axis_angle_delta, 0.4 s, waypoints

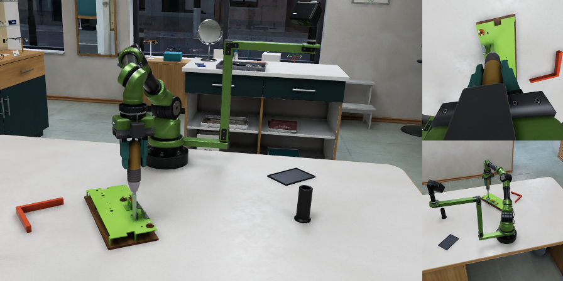R 530 31 196, 0 0 -100, 53 -85 0, 35. Camera 1586 345 612, -95 -10 -31, -12 99 4

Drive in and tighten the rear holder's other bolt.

position: 0.0 0.0 -0.5; rotation: 0.98 0.03 0.20 0.1; gripper: 0.0
